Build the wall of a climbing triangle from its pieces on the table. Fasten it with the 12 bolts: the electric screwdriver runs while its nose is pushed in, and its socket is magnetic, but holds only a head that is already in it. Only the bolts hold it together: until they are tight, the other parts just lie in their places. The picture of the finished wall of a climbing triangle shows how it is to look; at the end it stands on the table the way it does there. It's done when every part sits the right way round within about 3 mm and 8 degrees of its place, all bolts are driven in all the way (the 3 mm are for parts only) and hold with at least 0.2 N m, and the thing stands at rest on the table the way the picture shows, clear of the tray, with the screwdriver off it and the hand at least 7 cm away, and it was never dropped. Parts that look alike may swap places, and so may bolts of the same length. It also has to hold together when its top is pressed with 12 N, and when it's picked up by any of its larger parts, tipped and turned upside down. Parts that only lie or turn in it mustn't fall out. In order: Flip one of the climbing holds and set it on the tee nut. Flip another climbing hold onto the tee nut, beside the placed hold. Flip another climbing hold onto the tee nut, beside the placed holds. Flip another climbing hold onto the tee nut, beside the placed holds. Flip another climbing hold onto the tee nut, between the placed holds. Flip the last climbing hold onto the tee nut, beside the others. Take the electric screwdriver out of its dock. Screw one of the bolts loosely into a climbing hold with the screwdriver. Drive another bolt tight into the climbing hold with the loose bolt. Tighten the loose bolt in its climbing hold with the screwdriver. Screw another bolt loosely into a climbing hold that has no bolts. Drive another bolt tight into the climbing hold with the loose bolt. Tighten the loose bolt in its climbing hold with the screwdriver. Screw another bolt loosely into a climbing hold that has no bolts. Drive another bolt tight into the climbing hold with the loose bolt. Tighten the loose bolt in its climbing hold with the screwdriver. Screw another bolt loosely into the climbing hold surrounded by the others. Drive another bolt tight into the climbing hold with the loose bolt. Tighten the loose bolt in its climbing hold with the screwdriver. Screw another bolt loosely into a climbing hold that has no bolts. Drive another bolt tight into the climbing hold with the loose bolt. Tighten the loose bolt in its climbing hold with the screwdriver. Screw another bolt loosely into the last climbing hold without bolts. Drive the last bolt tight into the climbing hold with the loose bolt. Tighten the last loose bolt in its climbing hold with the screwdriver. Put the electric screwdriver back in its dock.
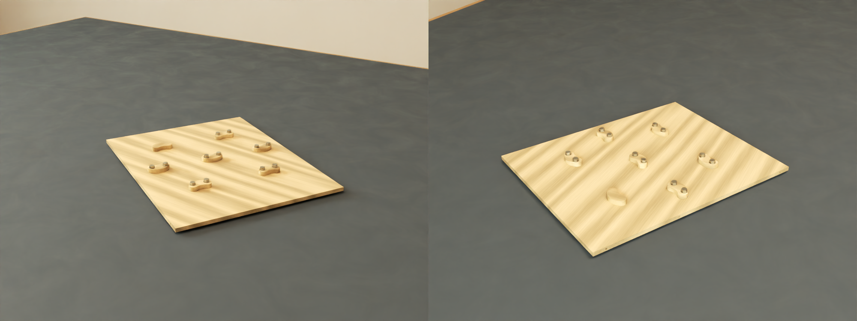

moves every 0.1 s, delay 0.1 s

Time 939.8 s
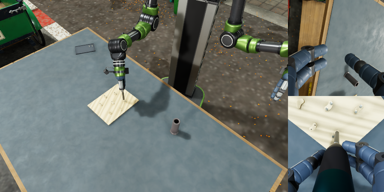C551 R467711437501600498494502600021t500479645i512517646m488518646e506667532 L651682394468584455449445434026t500522646i512479647m488479647e623668493

R501500501
R501500503
R500499504
R498499502
R498499500
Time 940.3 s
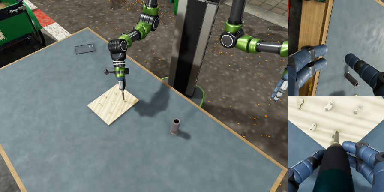C551 R467711438500600498494502600021t500479645i512517646m488518646e506667532 L651682394468584455449445434026t500522646i512479647m488479647e623668493

R500499499
R502499500
R501499502
R500499503
R498499502
